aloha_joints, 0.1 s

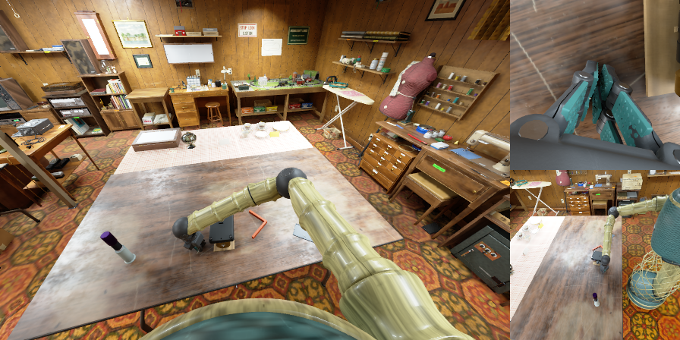R joints 79 -3 64 90 68 71 -56, 586 254 782, 16 -7 -98, -38 -92 0, 6. Torso joints 786. Camera 136 -5 1645, 77 -5 -63, -6 -100 0
[1.373, -0.045, 1.122, 1.574, 1.192, 1.235, -0.977, 0.05, 0.786]

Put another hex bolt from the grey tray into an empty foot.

[1.382, -0.045, 1.127, 1.581, 1.199, 1.240, -0.976, 0.00, 0.786]
